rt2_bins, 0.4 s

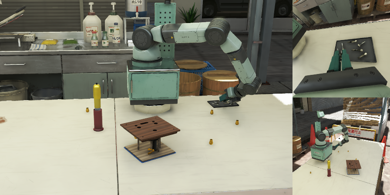R 26 381 49, -73 -39 -56, -35 92 -18, 11. Camera 1838 -210 707, -94 9 -33, 9 100 1

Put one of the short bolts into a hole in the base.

0 176 84 148 120 79 95 255
